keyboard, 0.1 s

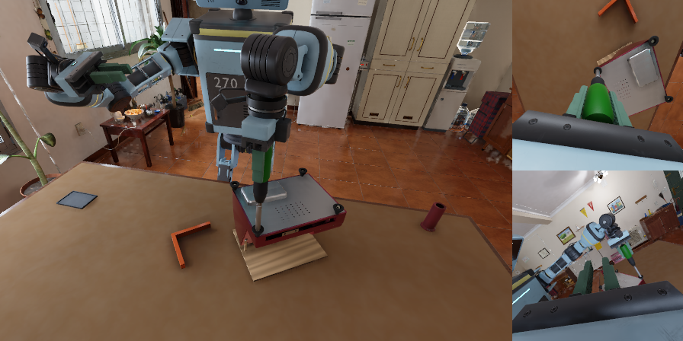R -288 129 568, 97 -10 -21, -17 34 -93, 18. L 21 276 420, -1 100 -1, 36 2 93, 37. Base. Camera 649, 2 55 83, 100 -3 0

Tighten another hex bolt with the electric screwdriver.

L> f1 x37
